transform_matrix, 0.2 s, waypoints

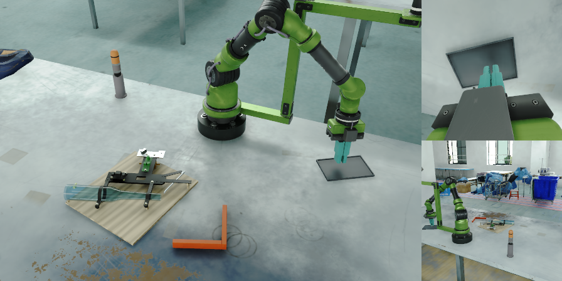R 59 415 39, 14 7 -99, 49 -87 1, 6. Camera 1054 430 787, -73 -33 -60, -41 91 0
matrix: 0.857 0.495 0.142 0.059 0.490 -0.869 0.069 0.415 0.157 0.011 -0.988 0.039; gripper: 0.006

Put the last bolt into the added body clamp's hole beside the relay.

matrix: 0.714 0.691 0.112 0.091 0.688 -0.723 0.066 0.389 0.126 0.030 -0.992 0.051; gripper: 0.000
